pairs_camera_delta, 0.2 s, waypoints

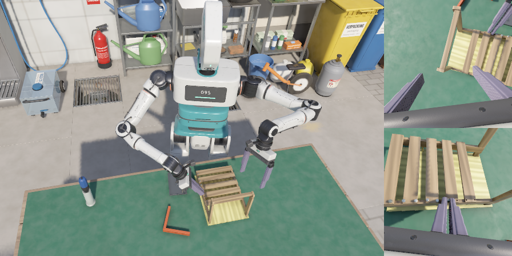R 47 333 1549, 57 62 53, 3 64 -77, 6. L 277 226 1366, -17 87 47, -59 -47 66, 116. Base. Camera 1395, 4 -70 -71

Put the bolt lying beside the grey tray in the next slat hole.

R: position x=+0 y=+1 z=+1 rotation rx=+0.0 ry=+0.0 rz=+0.1 grip=+14 | L: position x=+0 y=+0 z=+0 | base forward=+0 left=+0 turn_left=+0.0
